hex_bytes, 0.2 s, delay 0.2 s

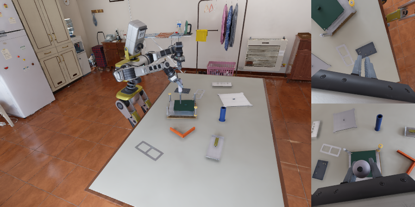R 143 620 1266, 57 82 -1, -1 0 -100, 35. L 163 601 1581, -1 100 0, -49 -1 87, 11. Base. Camera 873, -5 52 85, 100 9 0

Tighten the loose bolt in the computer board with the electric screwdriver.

73B8B478A800800800DE3800800800800800800E6C800800800
